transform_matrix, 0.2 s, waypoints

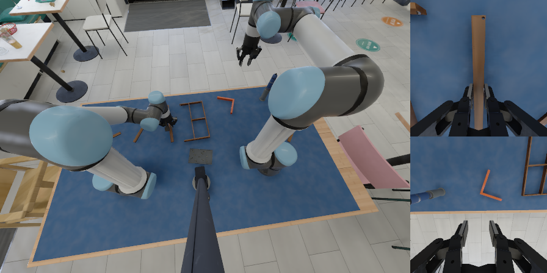R 592 -331 318, 0 0 -100, 1 100 0, 39. L 394 171 36, 0 0 -100, -9 100 0, 18. Camera -99 -8 843, 43 -6 -90, -13 -99 0
right matrix: -1.000 0.014 -0.002 0.592 0.014 1.000 0.003 -0.331 0.002 0.003 -1.000 0.318; gripper: 0.039
left matrix: -0.996 -0.094 0.002 0.394 -0.094 0.996 -0.001 0.171 -0.002 -0.001 -1.000 0.036; gripper: 0.018

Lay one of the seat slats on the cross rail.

right matrix: -0.998 0.067 -0.002 0.568 0.067 0.998 0.003 -0.357 0.002 0.003 -1.000 0.303; gripper: 0.034
left matrix: -0.996 -0.094 0.001 0.394 -0.094 0.996 0.000 0.164 -0.001 0.000 -1.000 0.057; gripper: 0.008
